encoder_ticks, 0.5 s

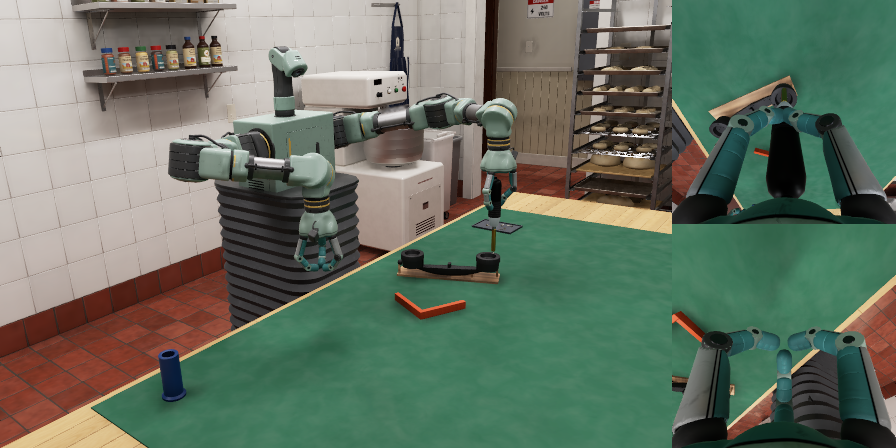R joints 110 60 -114 112 -113 95 15, 443 -331 142, 0 0 -100, -100 -9 0, 11, tips 0 -14 133, 12 7 132, -12 7 133. L joints 102 20 -101 54 -114 111 25, 644 189 213, 1 1 -100, 88 47 2, 17, tips 0 5 145, 4 -4 145, -34 -21 146. Torso joints 302. Base. Camera 1348 -1308 671, -63 72 -30, 76 64 -5
3299,2733,748,3327,767,3132,2224,11,0,-14,133,12,7,132,-12,7,133,3213,2276,900,2660,754,3310,2330,17,0,5,145,4,-4,145,-34,-21,146,302,0,0,2048

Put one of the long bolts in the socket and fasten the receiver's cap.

3298,2732,748,3325,768,3132,2224,12,0,-14,133,12,7,132,-12,7,133,3206,2275,898,2659,752,3305,2333,20,0,-21,126,-27,15,114,2,2,127,302,0,0,2048
